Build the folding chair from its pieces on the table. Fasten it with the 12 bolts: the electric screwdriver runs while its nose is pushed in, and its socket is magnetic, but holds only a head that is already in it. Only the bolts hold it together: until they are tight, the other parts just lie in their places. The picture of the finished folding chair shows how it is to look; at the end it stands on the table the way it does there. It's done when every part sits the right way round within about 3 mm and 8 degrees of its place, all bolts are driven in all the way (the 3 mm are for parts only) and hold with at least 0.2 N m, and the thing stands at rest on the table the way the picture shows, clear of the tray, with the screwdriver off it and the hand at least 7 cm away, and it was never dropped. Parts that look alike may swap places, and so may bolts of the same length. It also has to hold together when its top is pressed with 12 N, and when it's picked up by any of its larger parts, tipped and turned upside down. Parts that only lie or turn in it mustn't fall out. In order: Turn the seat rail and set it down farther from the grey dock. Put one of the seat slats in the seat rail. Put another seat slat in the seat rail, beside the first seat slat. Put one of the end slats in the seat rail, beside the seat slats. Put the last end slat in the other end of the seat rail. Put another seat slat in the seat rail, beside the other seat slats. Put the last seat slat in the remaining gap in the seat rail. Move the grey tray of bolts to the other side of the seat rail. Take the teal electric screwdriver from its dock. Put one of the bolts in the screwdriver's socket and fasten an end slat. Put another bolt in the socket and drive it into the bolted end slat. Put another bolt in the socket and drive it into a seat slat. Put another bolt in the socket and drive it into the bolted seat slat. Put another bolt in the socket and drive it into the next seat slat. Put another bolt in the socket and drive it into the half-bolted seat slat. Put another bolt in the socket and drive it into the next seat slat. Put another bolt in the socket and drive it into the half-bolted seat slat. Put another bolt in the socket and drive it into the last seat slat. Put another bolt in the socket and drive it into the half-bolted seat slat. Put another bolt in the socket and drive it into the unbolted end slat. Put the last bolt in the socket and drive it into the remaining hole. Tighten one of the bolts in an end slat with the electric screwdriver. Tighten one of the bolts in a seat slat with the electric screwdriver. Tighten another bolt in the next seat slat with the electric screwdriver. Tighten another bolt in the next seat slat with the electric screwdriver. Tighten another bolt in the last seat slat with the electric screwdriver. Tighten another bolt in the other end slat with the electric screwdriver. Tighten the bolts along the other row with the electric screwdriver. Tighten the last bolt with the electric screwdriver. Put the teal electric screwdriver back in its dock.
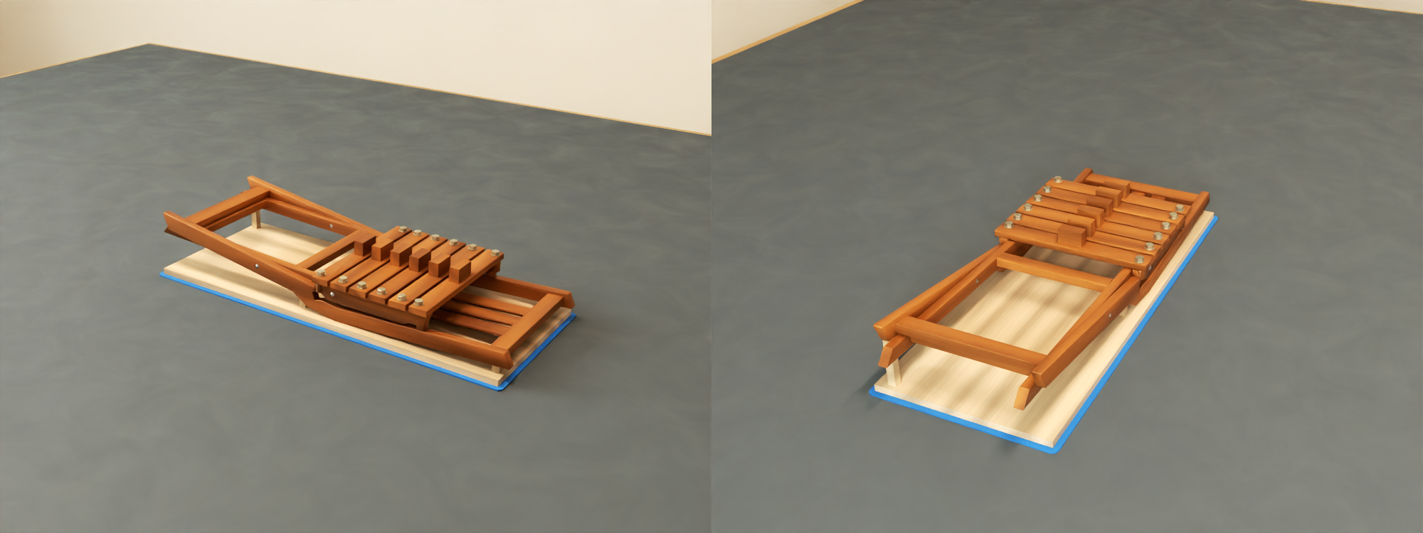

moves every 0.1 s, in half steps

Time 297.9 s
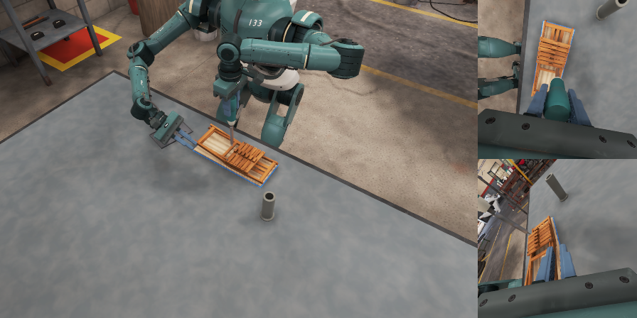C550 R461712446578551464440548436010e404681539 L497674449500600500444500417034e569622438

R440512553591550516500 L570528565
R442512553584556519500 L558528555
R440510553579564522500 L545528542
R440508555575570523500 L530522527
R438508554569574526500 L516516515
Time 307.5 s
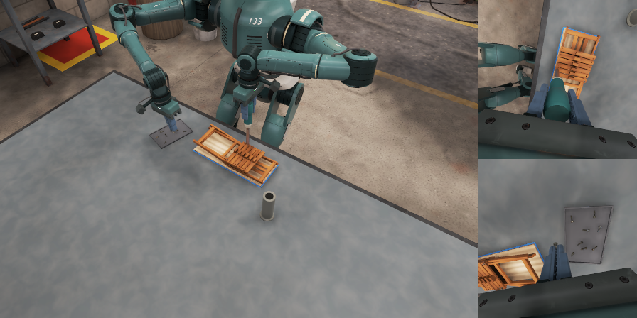C550 R442717472517598492421518558002e396645540 L509690461501600500444501417034e580628438

R585476476467414480500e503516494
R587486477463412481500 L500508500e502500500
R590492475458412485500
R590496475452414486500
R592502475447416487500 L500510500
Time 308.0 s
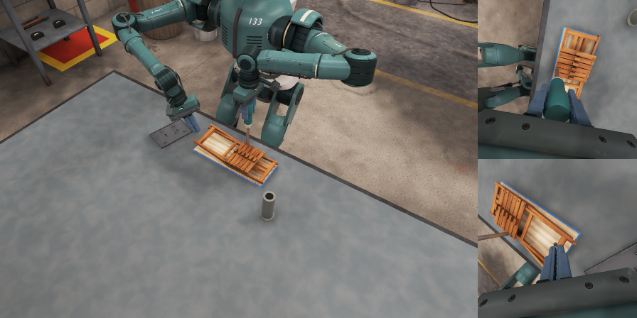C550 R465715466542588480411537475002e398651537 L509690461501600500444501417034e580628438

R588502475441420490500
R588508475439422491500
R583518476440430494500
R577528475442440496500 L500508500
R565534477454456498500
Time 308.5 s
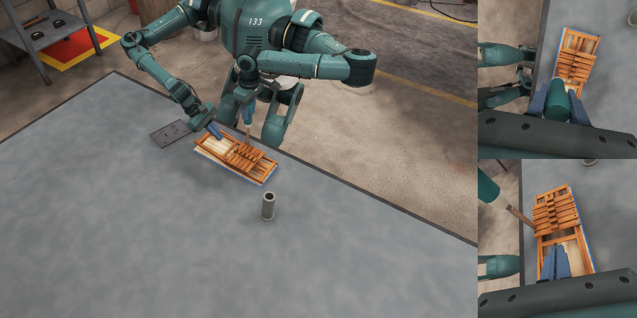C550 R487719460563572471448511415002e403667532 L509690461501600500444501417034e580628438

R552536479466468498500
R536534482480482499500
R522530488
R512522492 L500504500
R505516497500500500500 L500500500
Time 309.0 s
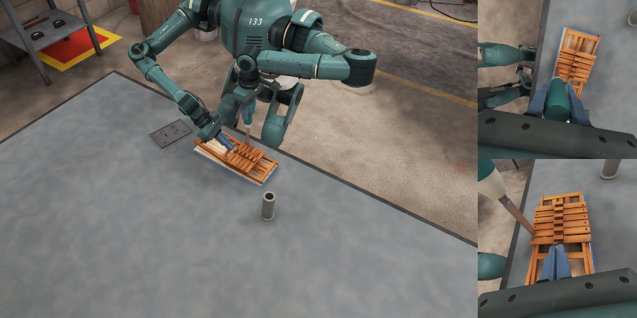C550 R494726456567568470458501409002e409675529 L509690461501600500444501417034e579628438

R500510498 L500498500
R498508500
hold
hold
hold
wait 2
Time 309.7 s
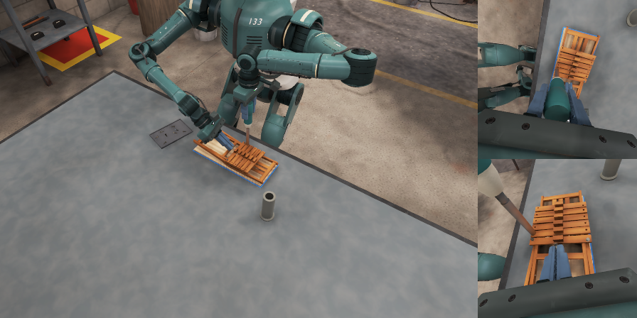C550 R494726456567568470458501409002e409676529 L509690461501600500444500417034e580628438

hold
hold
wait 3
L500500498
L500496500
L500492500
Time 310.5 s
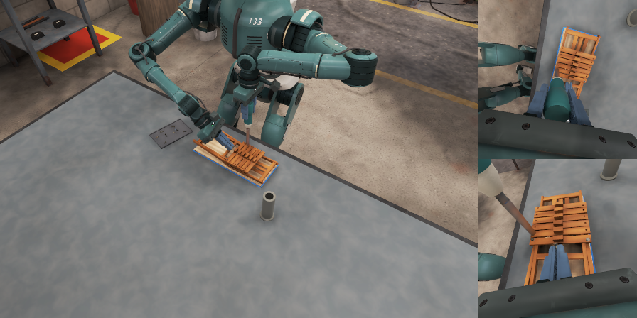C550 R494726456567567470458501409002e409676529 L509689461501600500444501417034e580628438

L500486500
L498480498
L497478495
L495476495
L493474495
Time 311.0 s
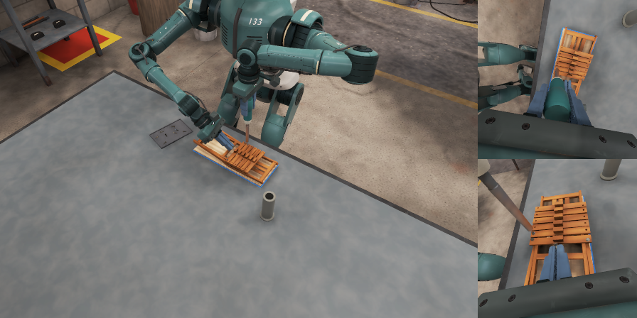C550 R494726456567567470458501409002e409676529 L508684460501600500444501417034e580626438

R498504502 L493472493
R494496501 L491472492
R486482498500500500500 L491472492
R479464492497500495500 L488472490
R467458480494500487500 L479472480
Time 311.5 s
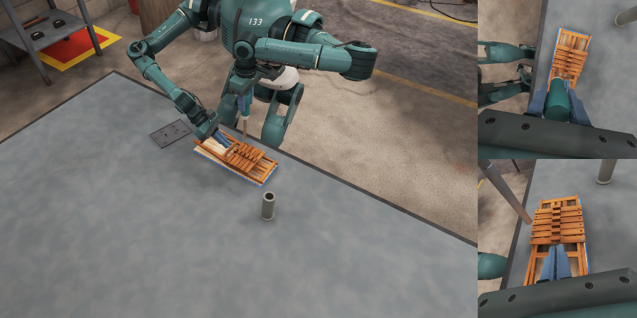C550 R491721455568566469458500409002e408675530 L505677458501600500444501417034e578624439

R459458469490500478500 L469472468
R450466459485500469500 L455472454e466484498
R447472454482500460500 L445472442
R445476452481500458500 L437472432
R449480453481500458500 L435474430
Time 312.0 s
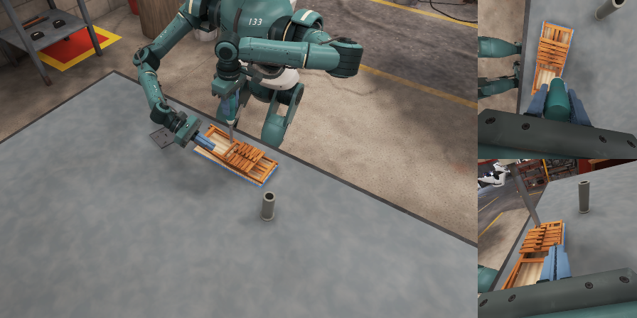C550 R478713444585537462459501409002e409686537 L492670444501600501444501417034e568621438

R463482455484500465500 L434476436
R479484460486502473500 L440480447
R498486467491502482500 L450484461e449490503
R513492474495500491500 L464492473
R518494481 L476498488
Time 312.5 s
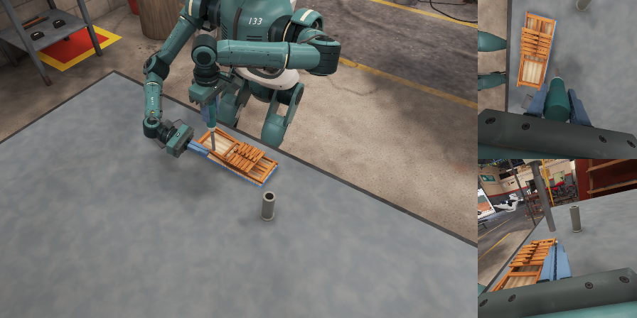C550 R475710435590517460459501409002e418693532 L479666432501600500444501417034e554619438

R514496488 L486502498
R507498495
R504500499
hold
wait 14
L498500502
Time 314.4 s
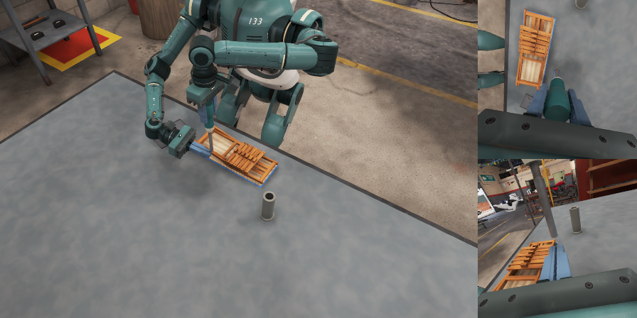C550 R477710434590517460459501409002e420692530 L478667432501600500444501417034e552620438

hold
L495502503
L493502505
L493502505
L495502503
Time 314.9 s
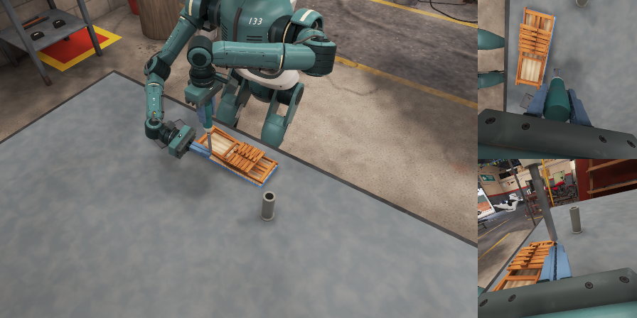C550 R477710434590517460459501409002e420692530 L477667433501600500444501417034e551620438

L498502502
L500504502
L500504502
L500504500
L500504500
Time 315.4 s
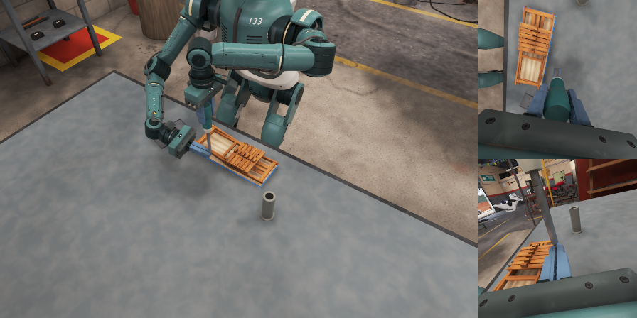C550 R477710434590517460459501409002e420692530 L476669434501600500444500417034e551620438

hold
R500498500
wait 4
L500502500
L500504500
L500506500
L500506500
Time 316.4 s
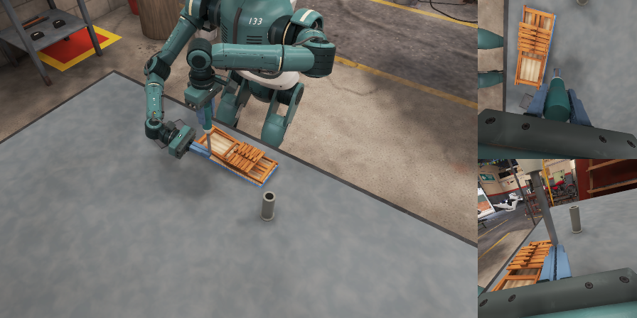C550 R477710434590518460459501409002e420692530 L476669434501600500444501417034e551621438

L500506500
L502506500
L502506500
L502508500
hold
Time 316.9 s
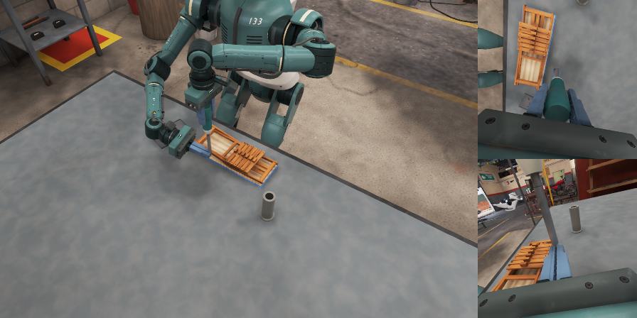C550 R477710434590518460459501409002e420692530 L476670434500600500444500417034e551621438

L500508500
R500496500498500498500 L500508500
hold
hold
hold
hold
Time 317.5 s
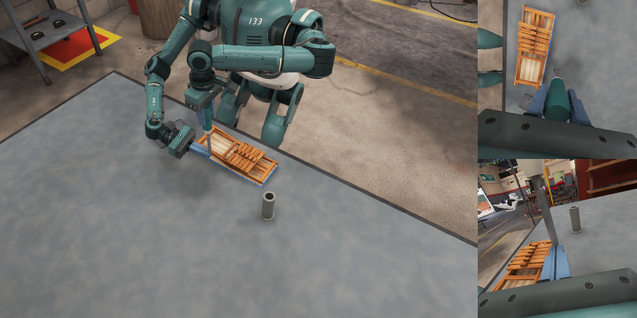C550 R477710434590518459459501409001e420693530 L476670433501600500444500417034e551621438

L500502500
L500500500
L500498500
hold
hold
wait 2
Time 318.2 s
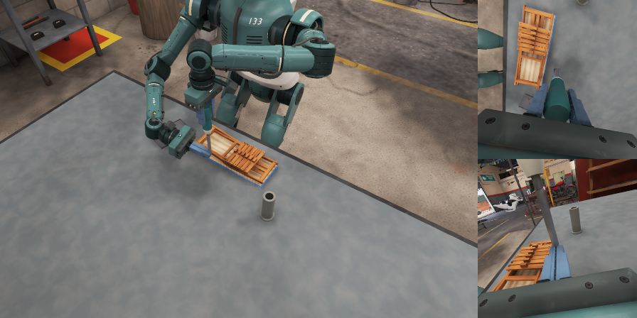C550 R477710434590517459459501409001e420693530 L476670433501600500444501417034e551621438

hold
hold
hold
R500498500500500500514
R500498500500500500508
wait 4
L500496500
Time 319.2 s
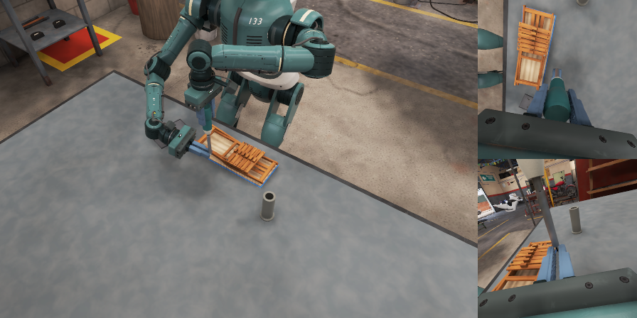C550 R477710434590517459459501409007e420692530 L476670433501600500444501417034e551621438

L500494502
R497500504 L504492501
R491500507 L510490500
R480500513508502501500 L524496500
R468500523520504503500 L539508507
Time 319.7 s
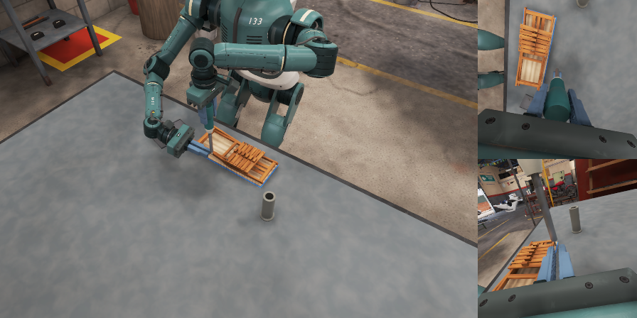C550 R475709435590518459458502409007e418692532 L479669433501600500444501417034e553621438

R457502535537508506500 L553524513
R449508546556514508500 L559536520
R444512555571522510500 L557542522
R440514563583530514500 L547540520e547514500
R440512567588540517500 L532532514
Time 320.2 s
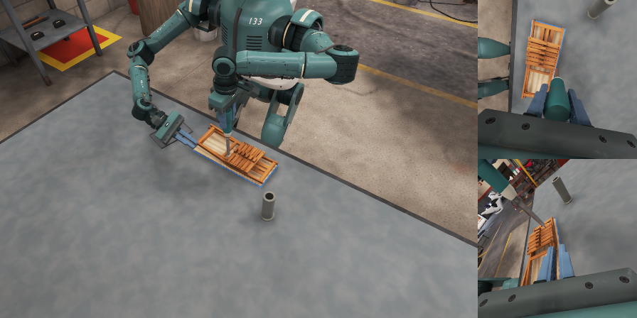C550 R462712447580547463443542429007e402679541 L492678438501600500444500417034e567625436

R440512567586548519500e449396528 L517520507
R440510567582554520500 L508512503
R439510571577560522500
R437510570573568525500 L500500500
R437510568566572530500
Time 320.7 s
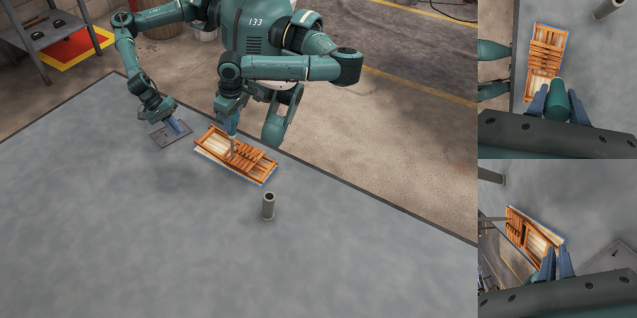C550 R445714465551582476416554505007e393654548 L495681439501600500444501417034e570626436

R437514568559576533500
R437522570553580536500
R440534567544578536500
R445544559535570534500
R455550549525556531500
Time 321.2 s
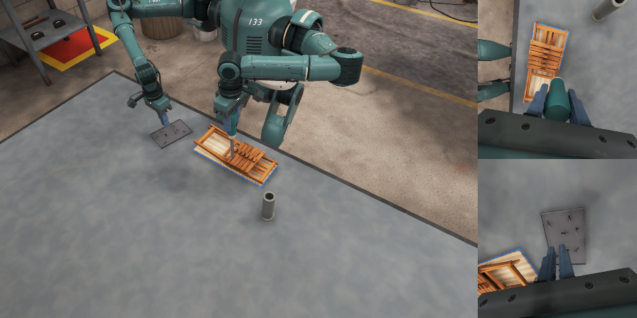C550 R429722483512599494435512575007e392641549 L495681439501600500444501417034e570626436

R470548535514540523500
R482540521508526514500
R492528509503512507500e504504489
R498516502502504502500
R500506500 L500498500
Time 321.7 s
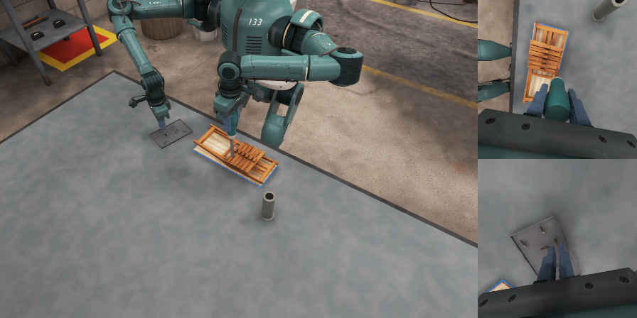C550 R425730488499600500452500588007e393641547 L495681439501600500444501417034e570626436

hold
hold
hold
hold
hold
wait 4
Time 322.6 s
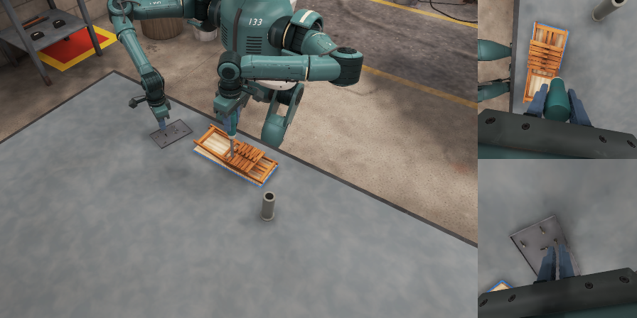C550 R425731488500600500452500588007e393641547 L495681439501600500444501417034e570626436

hold
hold
hold
hold
hold
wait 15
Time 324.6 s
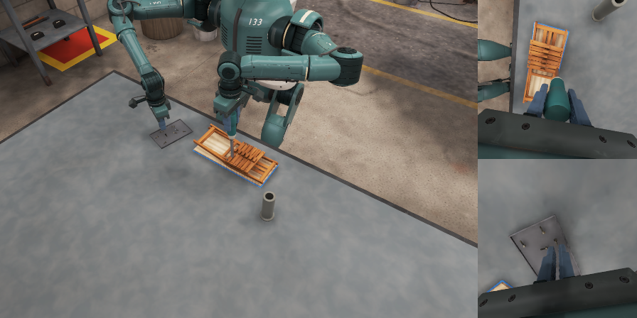C550 R425731488500600500452500588007e393641547 L495681439501600500444501417034e570626436

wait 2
R500502500 L500500500
R500506500 L498504500
R500510500 L498510502
R500516500500502500500 L498516502
R500520500 L498518502
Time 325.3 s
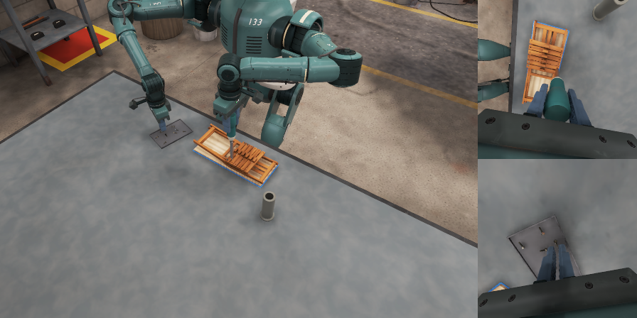C550 R425733488500600500453500588007e393643546 L494684439501600500444501417034e569627436

R502520500 L498516502
R502516500 L498512502
R502510500 L500510500
L500506500
R500502500 L500504500
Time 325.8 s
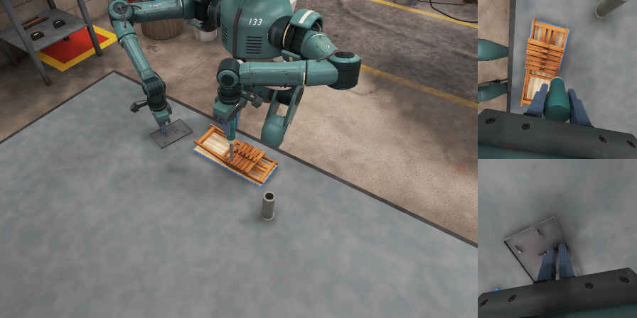C550 R425736488500600500453500588007e394644545 L494687439501600500444501417034e569629436

hold
hold
R500502500500500500493
hold
hold
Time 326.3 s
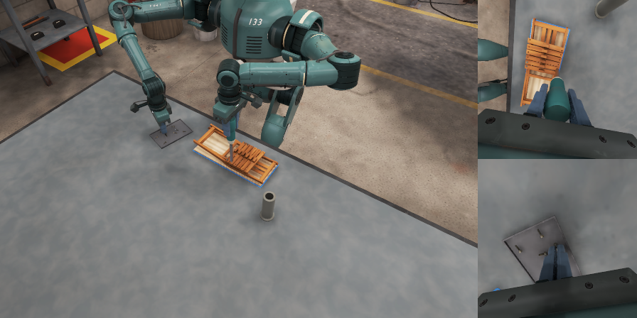C550 R425736488500600500453500588002e394644545 L494688439501600500444501417034e569629436

hold
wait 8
R500498500
R500492500 L500500500
R500482500
R500476500
